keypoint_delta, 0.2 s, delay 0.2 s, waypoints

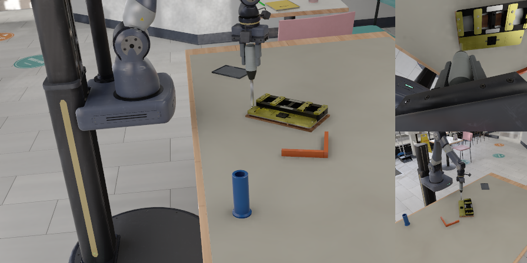R 130 572 1647, 0 100 0, 89 0 -46, 38. Base. Camera 763, -4 44 90, 100 8 0

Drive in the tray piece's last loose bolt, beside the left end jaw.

R501502499532499484465499518 B500500500
